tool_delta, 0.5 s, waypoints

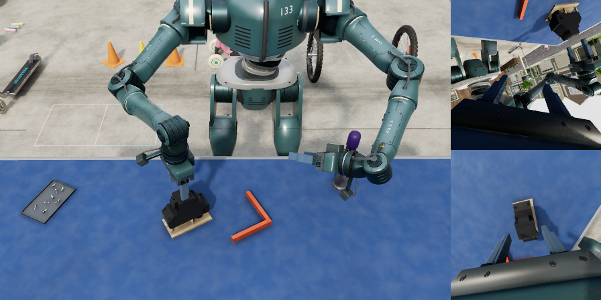R -135 866 698, -2 100 -1, -50 0 87, 63. L 200 807 755, -77 35 53, -63 -55 -55, 73. Base. Camera 1035, -1 72 69, 100 1 0

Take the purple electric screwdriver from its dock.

R500500483 L500500500
